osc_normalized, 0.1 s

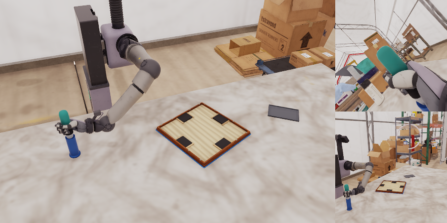R -337 -555 167, -78 -61 12, -60 79 9, 0, tips 31 50 88, 16 28 64, 5 26 63, -7 23 59. Base. Camera -233 -1495 914, 28 74 -61, 94 -35 0

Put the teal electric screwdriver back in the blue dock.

[0.000, 0.000, 0.000, 0.000, 0.000, 0.000, 1.00, -0.005, -0.070, 0.051, 0.001, 0.014, 0.114, 0.000, 0.010, 0.076, 0.000, -0.008, 0.036, 0.000, 0.000, 0.000]
